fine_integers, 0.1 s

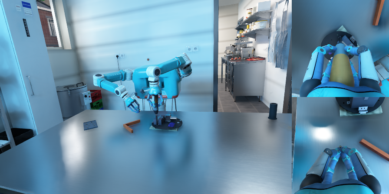R 438 -53 59, 4 64 -77, 64 -61 -47, 0, tips 0 -4 123, 5 0 123, 0 6 123, -7 0 124. L 594 141 160, -4 -2 -100, 0 -100 2, 27, tips 0 22 122, 20 0 122, 0 -18 122, -19 0 123. Base. Camera 1597 447 483, -91 -33 -24, -32 94 -9
43800,-5314,5879,-23356,-8301,-3572,0,0,-396,12283,506,0,12276,0,622,12349,-666,0,12416,59370,14112,16032,31163,36,-609,2712,0,2240,12197,1996,0,12183,0,-1812,12196,-1896,0,12256,0,0,0

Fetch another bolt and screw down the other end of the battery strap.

42734,-3214,6050,-22521,-9868,-3798,0,0,966,11360,-1474,0,10916,0,-1515,10878,1667,0,10843,59278,14199,15671,31177,-31,-661,1230,200,-843,10102,-2265,400,7994,900,1524,9793,1565,500,9750,-22,0,-1
